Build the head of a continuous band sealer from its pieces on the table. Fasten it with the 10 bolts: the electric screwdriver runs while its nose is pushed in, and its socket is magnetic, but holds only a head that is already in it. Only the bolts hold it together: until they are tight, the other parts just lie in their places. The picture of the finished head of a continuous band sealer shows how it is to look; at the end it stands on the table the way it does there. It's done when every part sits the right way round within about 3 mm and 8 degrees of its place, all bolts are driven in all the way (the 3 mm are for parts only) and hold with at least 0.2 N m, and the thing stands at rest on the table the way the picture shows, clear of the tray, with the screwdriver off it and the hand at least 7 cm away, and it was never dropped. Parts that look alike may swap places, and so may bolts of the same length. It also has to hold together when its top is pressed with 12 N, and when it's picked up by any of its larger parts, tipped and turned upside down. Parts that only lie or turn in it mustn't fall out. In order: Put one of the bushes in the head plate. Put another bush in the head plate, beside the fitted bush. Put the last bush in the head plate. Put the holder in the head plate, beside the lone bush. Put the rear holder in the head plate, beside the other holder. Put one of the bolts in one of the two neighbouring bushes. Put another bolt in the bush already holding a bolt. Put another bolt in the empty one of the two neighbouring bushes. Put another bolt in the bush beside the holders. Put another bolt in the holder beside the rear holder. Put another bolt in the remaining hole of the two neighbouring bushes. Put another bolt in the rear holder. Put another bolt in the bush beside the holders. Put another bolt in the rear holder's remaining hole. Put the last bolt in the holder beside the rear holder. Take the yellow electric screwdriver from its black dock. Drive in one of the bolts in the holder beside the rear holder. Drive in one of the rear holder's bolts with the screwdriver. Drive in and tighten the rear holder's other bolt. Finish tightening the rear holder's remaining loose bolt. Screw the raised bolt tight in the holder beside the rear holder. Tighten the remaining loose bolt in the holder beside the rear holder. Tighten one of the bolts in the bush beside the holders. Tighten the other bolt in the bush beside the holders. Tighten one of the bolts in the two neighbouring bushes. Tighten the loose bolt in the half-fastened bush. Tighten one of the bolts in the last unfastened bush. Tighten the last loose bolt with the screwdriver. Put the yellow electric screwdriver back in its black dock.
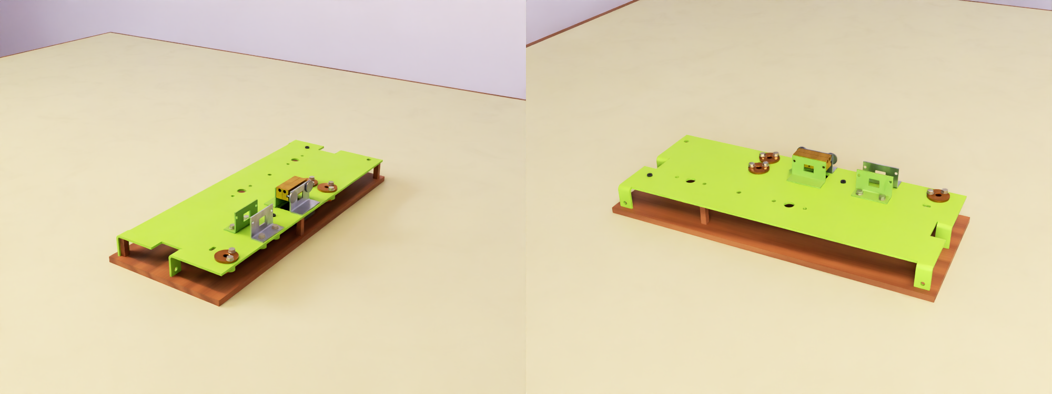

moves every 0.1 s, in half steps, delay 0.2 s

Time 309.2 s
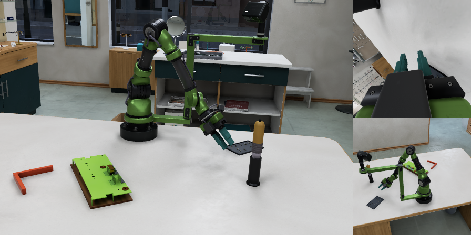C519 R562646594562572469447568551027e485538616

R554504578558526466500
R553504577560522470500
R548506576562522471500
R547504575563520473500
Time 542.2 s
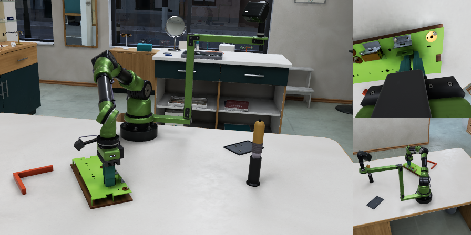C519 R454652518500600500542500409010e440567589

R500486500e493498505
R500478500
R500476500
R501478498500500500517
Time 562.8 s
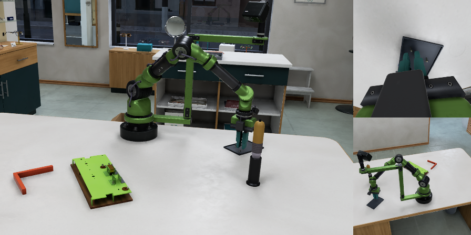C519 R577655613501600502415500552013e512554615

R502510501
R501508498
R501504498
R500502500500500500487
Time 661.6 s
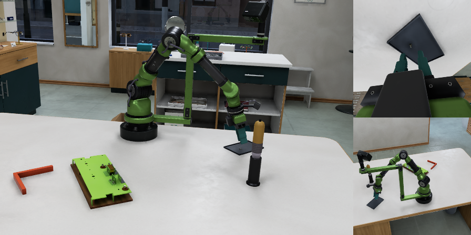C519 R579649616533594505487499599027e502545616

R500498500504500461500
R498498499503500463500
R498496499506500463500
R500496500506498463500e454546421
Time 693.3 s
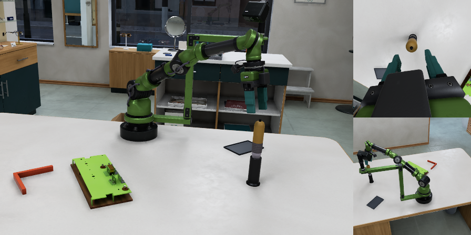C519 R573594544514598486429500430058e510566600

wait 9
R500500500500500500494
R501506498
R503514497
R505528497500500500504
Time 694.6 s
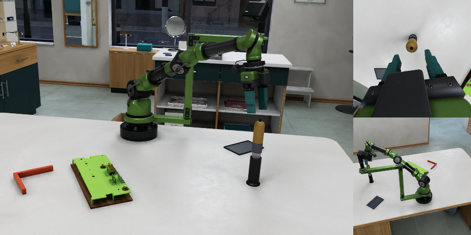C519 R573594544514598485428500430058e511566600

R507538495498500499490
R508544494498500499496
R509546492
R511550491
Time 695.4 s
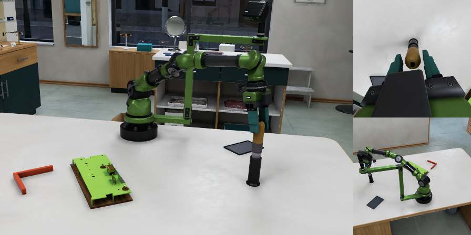C519 R576610541514598485428500430048e507567596

hold
hold
R500500500500500500460
R500500500500500500460
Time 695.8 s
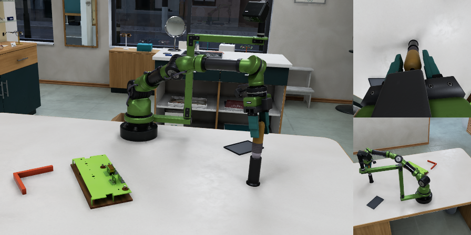C519 R576614540514598485428500430048e506569595

R500500500500500500465
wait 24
R500492500
R497484500500500497500
R496468502
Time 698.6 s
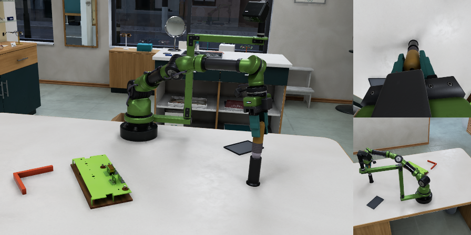C519 R576614540514598485428500430035e506569595

R496454502498500496500
R496444505497500495500
R493442505
R493442505498500496500
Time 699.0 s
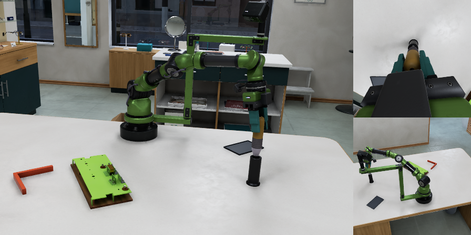C519 R576609541516597485428501430035e506567596

R493442505497500495500
R492440503
R492440503497500497500
R487450502498500496500
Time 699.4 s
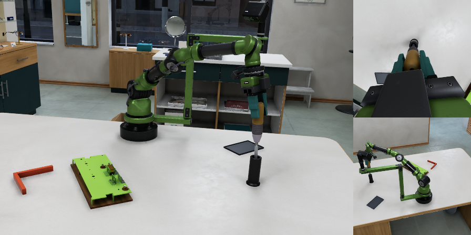C519 R574596542520596483428502430035e505563598

R476462498497502497500
R454482489498506499500
R432506484502508501500
R413522481503510503500e404460486
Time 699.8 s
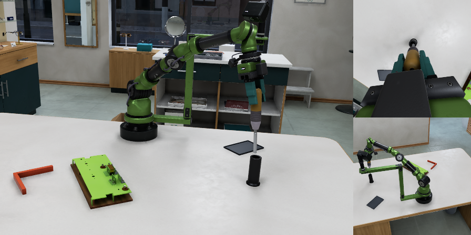C519 R571586542522596481428502431035e504560600

R408528481503510503500
R405530482503512503500
R404532483503512503500
R404532486503512503500
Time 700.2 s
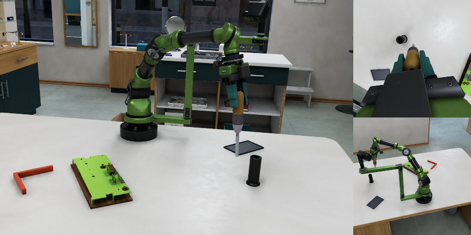C519 R554589538519596480423502436035e485551598

R405532487503512503500
R407532488503512503500
R406532490503512503500e443488514
R406532493503512503500
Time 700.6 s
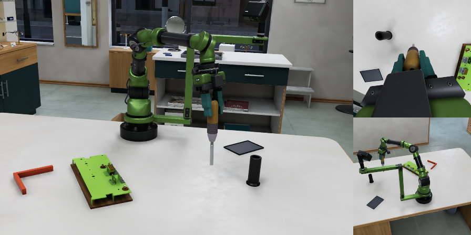C519 R534597534516597481418502443035e470546601

R405532494502512504500
R405532497502512504500
R403532499502512504500
R418530500503510503500
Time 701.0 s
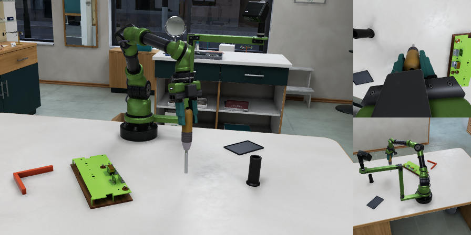C519 R513604533512597481413501451035e458543605

R436530500502508501500e468500509
R460526500
R482520500
R496514502502502501500
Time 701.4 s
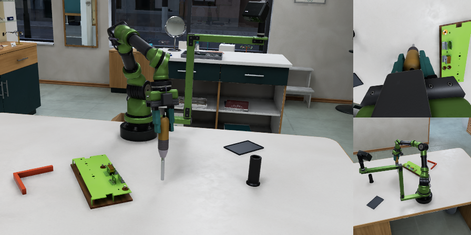C519 R497611532510598481410501457035e451542609

R499510502
hold
hold
hold
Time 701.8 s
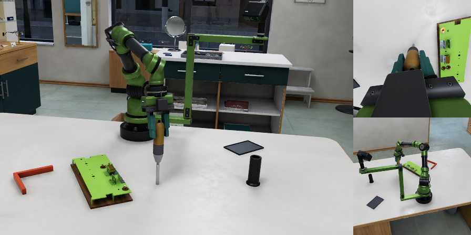C519 R493616533508598481409500459035e449542609

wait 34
R500502500500500500514
R500502500500500500503
R500502500503500500500
R499502502510500503500
R499502504518500507500
R498502506522500511500
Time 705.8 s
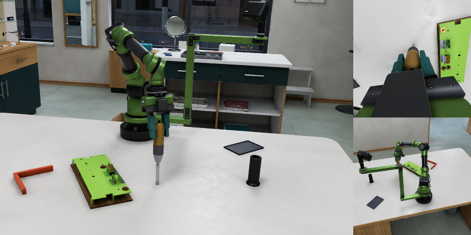C519 R493616533508598482409500459043e449543608

R496506505524500512500
R497514503515500507500
R499520502506500502500
R499522502
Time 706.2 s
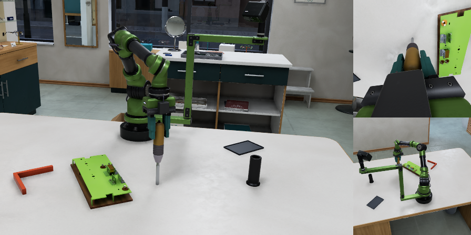C519 R493616534501600497409500459038e453546602

R502516501
R500508500
hold
hold
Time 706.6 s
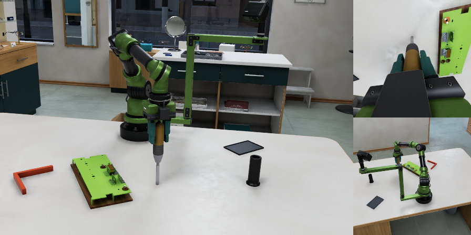C519 R492620534500600500409500459038e454548600

R500500500500500500462
hold
hold
hold
hold
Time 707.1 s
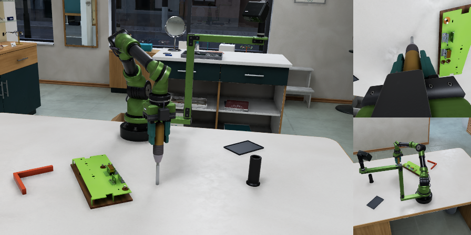C519 R492621534500600500409500459038e454548600

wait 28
R500498500
R500490500
R498480499
R488464492
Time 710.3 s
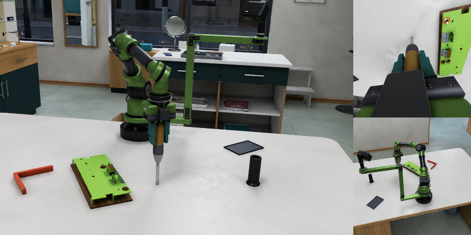C519 R492621534500600500409500459035e454548600

R472452486
R452452479
R434456472
R424460466
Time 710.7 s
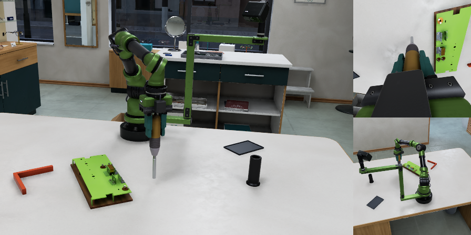C519 R488613532500600500409500459035e454547601

R422462465
R430468468
R440476472
R460490482e488516487
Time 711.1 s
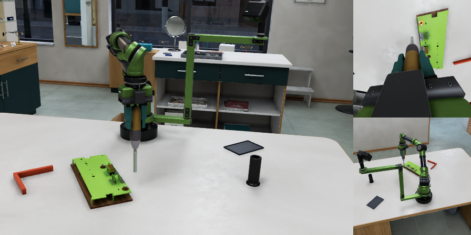C519 R472605525501600500409501459035e451548600

R481502491
R493504496
hold
hold
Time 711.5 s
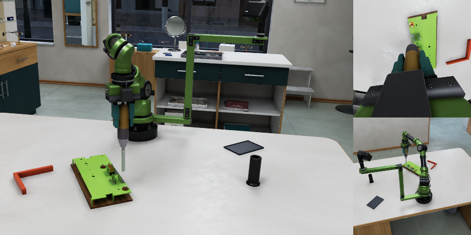C519 R465603522500600500409500458035e449551598

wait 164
R500500503
R500504506
R500510506
R500516503
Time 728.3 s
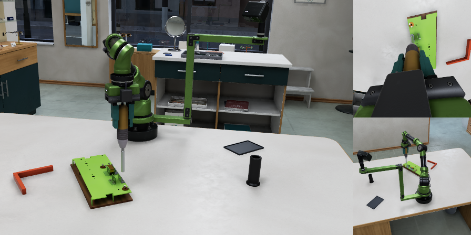C519 R465604522500600500409500459035e449551598

R500520500
R500522500
R500518500
R500512500
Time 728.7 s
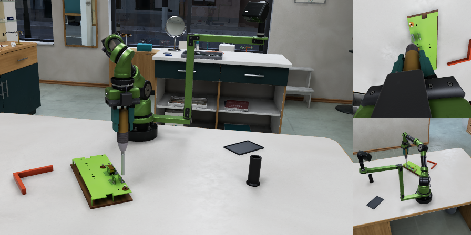C519 R465607522500600500409500459035e448551598

R500506500
R500504500
R500502500
hold
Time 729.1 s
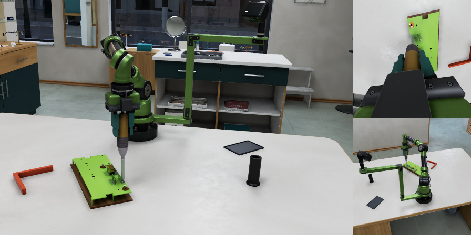C519 R465611522500600500409500459035e447552598

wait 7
R502500501
R502502501
R499502502
hold
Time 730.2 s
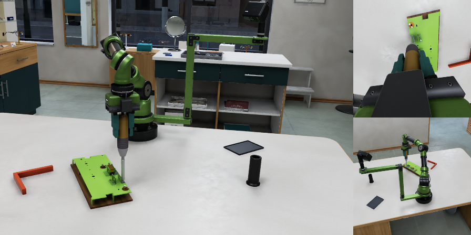C519 R465611522500600500409500459035e447552598

hold
R498498499
hold
hold
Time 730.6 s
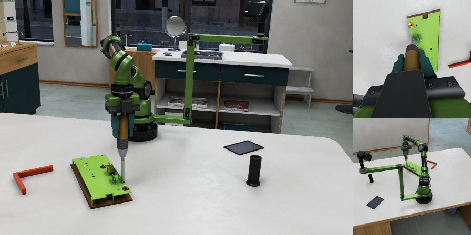C519 R465612523500600500409500459035e446552598

R500500500
R500506500
R500510500
R500510500
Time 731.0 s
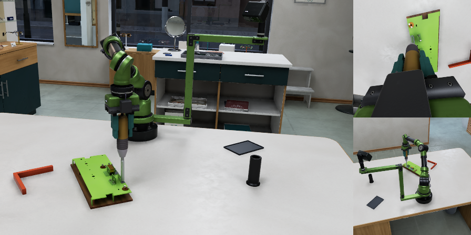C519 R465612522500600500409500459035e446552598

hold
R500510500
hold
hold
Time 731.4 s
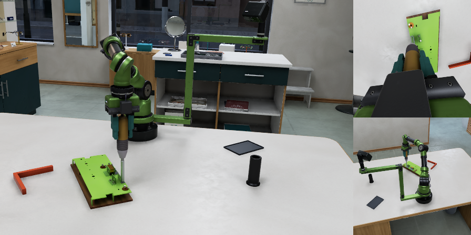C519 R465613522500600500409500459035e446552598

hold
hold
hold
hold
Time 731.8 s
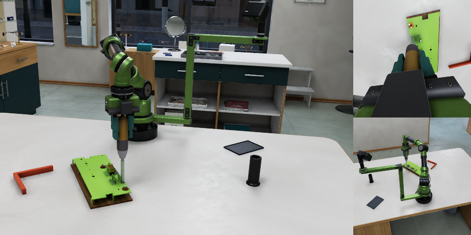C519 R465613522500600500409500459035e446552598

hold
hold
R500504500
R499498502
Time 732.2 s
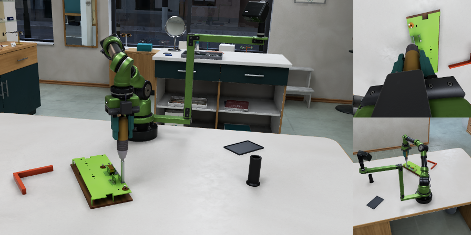C519 R465613522500600500409500459035e446552598

R499496502
hold
R500498500
hold
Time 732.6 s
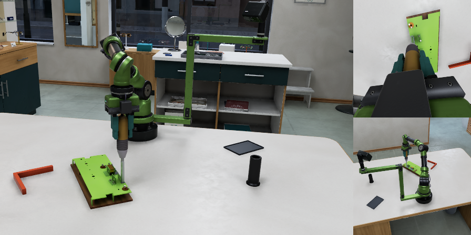C519 R465613522500600500409500459035e446552598

hold
hold
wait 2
R500496500
R500492500
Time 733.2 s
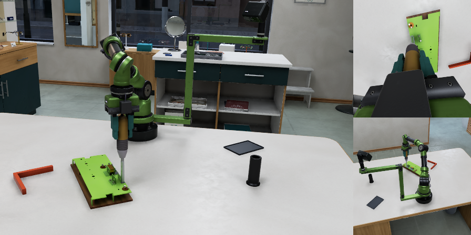C519 R464613522500600500409500459035e446552598

R500488500
R500488500
hold
hold
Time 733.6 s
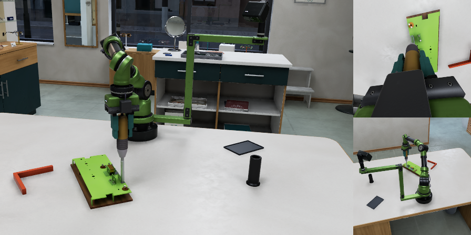C519 R464612522500600500409500459035e447552598

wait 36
R500496500
R500488500
R498480499
R494470500
